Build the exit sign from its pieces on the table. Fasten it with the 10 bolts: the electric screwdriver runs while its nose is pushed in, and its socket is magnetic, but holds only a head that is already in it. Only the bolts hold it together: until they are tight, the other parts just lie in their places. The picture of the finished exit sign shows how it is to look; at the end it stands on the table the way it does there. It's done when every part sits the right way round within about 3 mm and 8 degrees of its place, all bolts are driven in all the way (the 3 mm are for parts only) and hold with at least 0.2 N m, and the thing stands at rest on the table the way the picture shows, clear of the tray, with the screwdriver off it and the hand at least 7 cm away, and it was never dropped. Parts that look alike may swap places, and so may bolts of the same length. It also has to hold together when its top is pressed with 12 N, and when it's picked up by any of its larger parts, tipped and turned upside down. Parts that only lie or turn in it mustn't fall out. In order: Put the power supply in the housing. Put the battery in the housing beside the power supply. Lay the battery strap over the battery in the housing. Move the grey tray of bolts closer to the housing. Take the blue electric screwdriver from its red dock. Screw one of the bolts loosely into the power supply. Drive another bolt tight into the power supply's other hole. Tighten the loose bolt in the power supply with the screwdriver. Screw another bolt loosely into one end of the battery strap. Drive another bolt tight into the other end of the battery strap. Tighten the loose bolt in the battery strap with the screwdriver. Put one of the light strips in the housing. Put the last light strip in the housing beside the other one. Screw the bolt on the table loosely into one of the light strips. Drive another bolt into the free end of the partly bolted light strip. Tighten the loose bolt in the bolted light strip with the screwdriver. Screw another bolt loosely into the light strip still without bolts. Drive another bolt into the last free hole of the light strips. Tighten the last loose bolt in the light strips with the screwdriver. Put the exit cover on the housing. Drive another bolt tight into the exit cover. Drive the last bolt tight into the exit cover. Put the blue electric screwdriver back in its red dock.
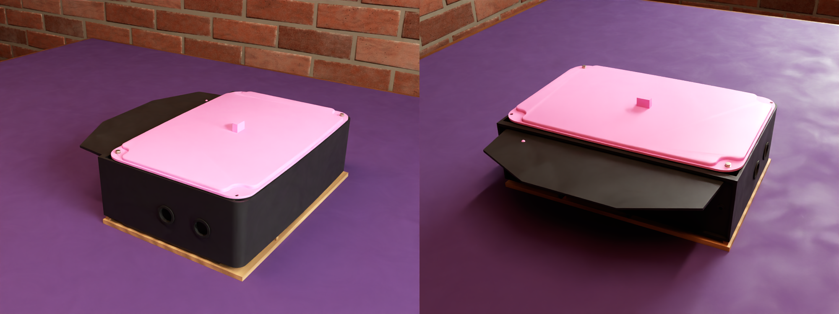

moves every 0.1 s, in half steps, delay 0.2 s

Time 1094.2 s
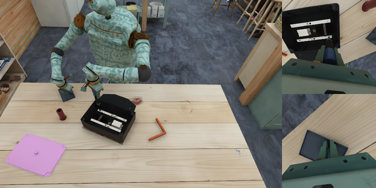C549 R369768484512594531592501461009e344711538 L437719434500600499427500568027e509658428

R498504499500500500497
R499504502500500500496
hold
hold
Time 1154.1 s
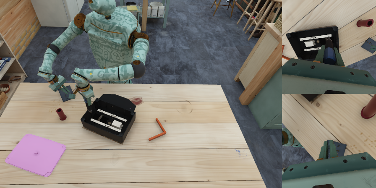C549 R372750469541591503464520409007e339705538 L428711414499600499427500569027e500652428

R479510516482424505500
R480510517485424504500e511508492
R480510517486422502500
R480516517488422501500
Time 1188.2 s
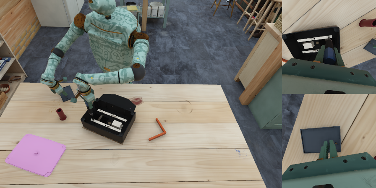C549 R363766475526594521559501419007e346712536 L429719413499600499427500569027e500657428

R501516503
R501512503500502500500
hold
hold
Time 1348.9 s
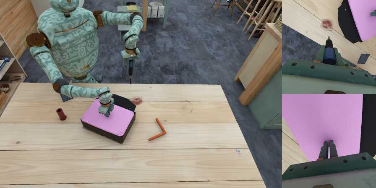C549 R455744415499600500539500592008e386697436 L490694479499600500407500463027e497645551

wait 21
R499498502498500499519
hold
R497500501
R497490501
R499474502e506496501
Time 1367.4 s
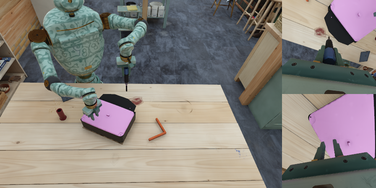C549 R429735402499600500563501578027e370695440 L481694453500600500400500490027e507645523

B507518447
B505514459
B504509473
B502505487
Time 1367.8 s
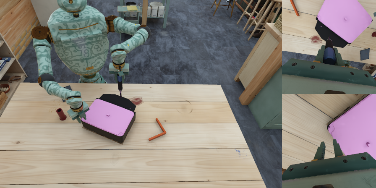C549 R414735398499600500574501567027e360695445 L473694441500600500400500505027e509645505

B500504489
B499508479
B499513464
B499518450
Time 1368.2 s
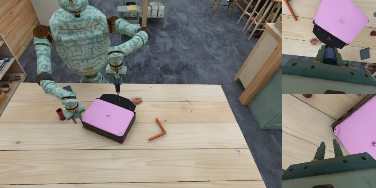C549 R408735399499600500578501563027e357695447 L469694438500600500401500511027e509645500

B499522440
B499525433
B499525431
B499524433
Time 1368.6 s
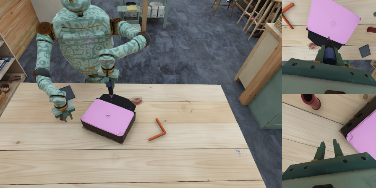C549 R391735402499600500587501550027e348695459 L458694431500600500404500527027e507645484

B499523438
B499520447
B499515460
B499509475
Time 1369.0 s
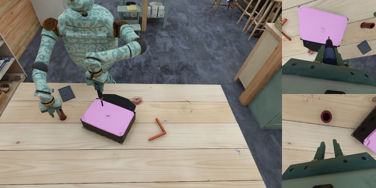C549 R371735409499600500595501531027e341695473 L442694424500600500411500545027e501645468

B499504488
B498504489
B496508477
R501498503 B493512462
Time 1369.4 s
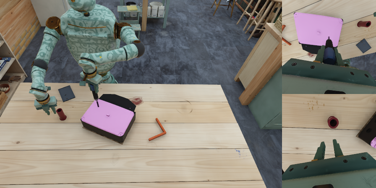C549 R366736412499600500596501527027e339695478 L438694424500600500413500549027e499645463

B491516449
B490520439
B489523433
B488523431
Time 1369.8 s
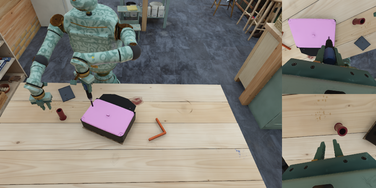C549 R352735424499600500599501513027e335695493 L425694425500600500421500562027e491645455

B488522434
B489520440
B491516450
B494512463
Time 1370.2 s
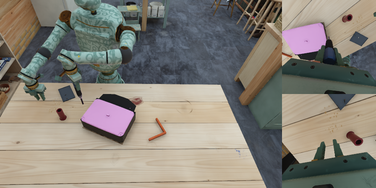C549 R337735443499600500600501493027e334695515 L409694430500600500435500576027e479645447

B496507479
hold
hold
hold
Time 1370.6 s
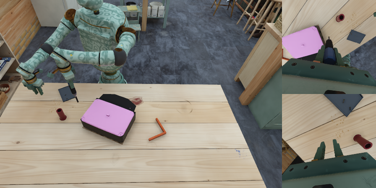C549 R333735451499600500599501485027e334695523 L403694432500600500441500581027e474645444

hold
hold
hold
hold
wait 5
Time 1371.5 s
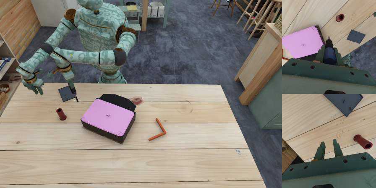C549 R333736451499600501599501485027e335695522 L403694432500600500441500580027e475645444

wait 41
R503500504500510500503 L511496501
R509504509497530501500 L535496497
R514508513495550502494 L561496494500498500500
R518512518495568502500 L583496494500496500500
R521514521493578501500 L593496492500496500500
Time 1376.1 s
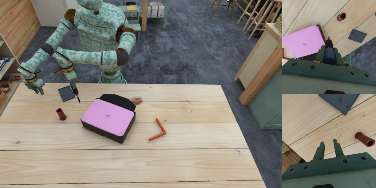C549 R334737452498600499594501465024e334697525 L410694431500600500440500580027e482645443

R523514522491582500500 L596496491501496498500
R521514521491582500497 L594496490501496498500
R521512521490582497507e497524523 L592496490
R522512520490582497500 L592496490500498500500
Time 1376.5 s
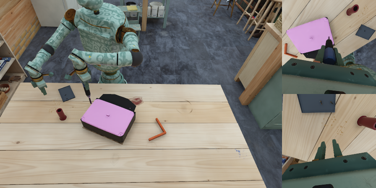C549 R339740458495600493550497413021e331702531 L433694429500600500438500578027e501646445

R522514520489584495500 L596496491500496500500
R521514521489582495496 L598496490501496498500
R521514521489582495500 L598496490501496498500
R521514521487582494500e505524522 L598496490500496500500
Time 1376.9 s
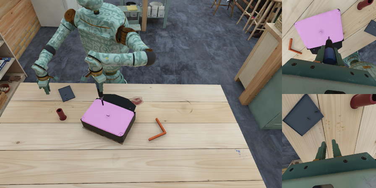C549 R343743462492599488489487401017e331707536 L454694426500600500436499577027e519648451

R523512522487582491500 L596498491500496500500
R523512522485582490497 L587498491
R520514523485580490507 L566498492501498498500
R518516522486580488500e515528523 L543498494
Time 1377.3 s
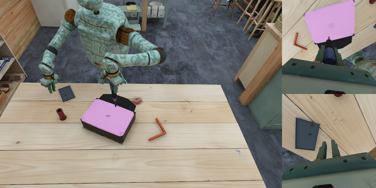C549 R348746466489598483439480423014e332712541 L472694424499600500434499575027e534652460

R520514519484580488500
R520514519484580488497
R520514519485580486507
R522514520483580485505
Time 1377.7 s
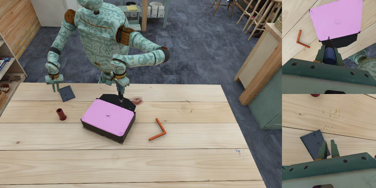C549 R353749471486597478405481475014e335718546 L477694423500600501434499575027e536653463

R522514520481578484500e535536528 L502498501
R519522520481574484500
R516540517482568487500
R514548512487550489500
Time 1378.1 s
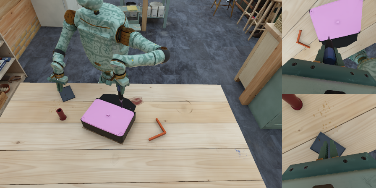C549 R358755475483595473409495541009e342725552 L477694423500600501434499575027e537653463

R505542507494524495500
R501528503
R501512503
hold
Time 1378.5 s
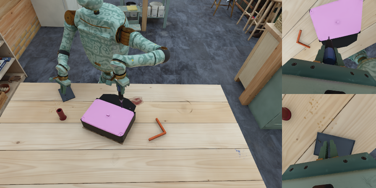C549 R359762476481594472417500556009e346729557 L477694423500600501434499575027e537653463

hold
hold
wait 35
R500504500
R498514499500502500500
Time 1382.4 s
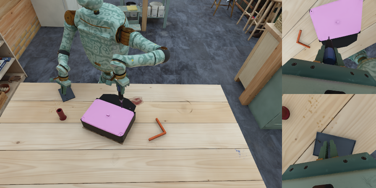C549 R359763476481594472417500556009e346729557 L477694423500600501434499575027e537653463

R498522499
R500524500500502500500
R500520500
R499514502
